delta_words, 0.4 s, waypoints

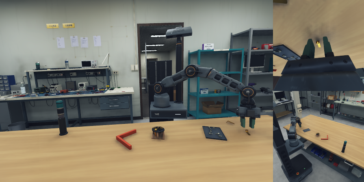R 617 333 716, -5 99 -12, 92 0 -39, 28. Base. Camera 369, -1 15 99, 100 4 0

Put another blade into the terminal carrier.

R down 8 tipaway 0 open 1
